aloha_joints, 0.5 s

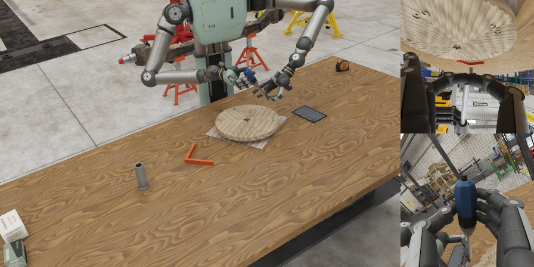R joints 18 37 -60 123 33 -17 144, 566 -17 1036, 86 49 15, 49 -72 -49, 25, tips 0 -23 145, 23 20 147, 0 20 146, -23 19 146. L joints 86 53 -112 106 -19 12 -22, 547 75 891, 20 -75 -63, 97 26 0, 0, tips 0 9 128, 23 -84 143, 0 -5 131, -23 -78 145. Torso joints 723. Base. Camera 2112 -591 1801, -83 17 -53, 27 96 -11
[1.498, 0.923, -1.959, 1.854, -0.333, 0.202, -0.389, 0.00, 0.000, 0.009, 0.128, 0.023, -0.084, 0.143, 0.000, -0.005, 0.131, -0.023, -0.078, 0.145, 0.317, 0.652, -1.051, 2.145, 0.567, -0.293, 2.511, 0.20, 0.000, -0.023, 0.145, 0.023, 0.020, 0.147, 0.000, 0.020, 0.146, -0.023, 0.019, 0.146, 0.723, 0.000, 0.000, 0.000]

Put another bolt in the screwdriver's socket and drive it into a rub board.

[1.513, 0.916, -1.945, 1.866, -0.350, 0.194, -0.367, 0.00, 0.000, 0.005, 0.126, 0.023, -0.090, 0.140, 0.000, 0.002, 0.127, -0.023, -0.078, 0.145, 0.317, 0.652, -1.051, 2.146, 0.568, -0.294, 2.511, 0.08, 0.000, 0.008, 0.130, 0.023, 0.002, 0.140, 0.000, 0.001, 0.139, -0.023, -0.001, 0.137, 0.723, 0.000, 0.000, 0.000]
